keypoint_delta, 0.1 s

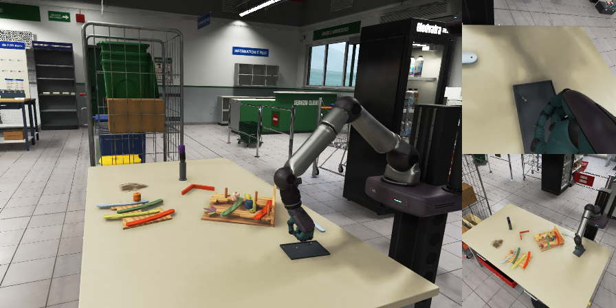R 251 539 1052, -22 94 25, 85 31 -43, 0, tips 18 41 105, 19 54 107, 7 45 64, -10 43 58, -21 42 52. Base. Camera 573, 1 22 98, 100 -3 0

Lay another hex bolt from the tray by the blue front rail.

R512504510481488517479492516t500502499i500498499m500500500l500499500 B500500500
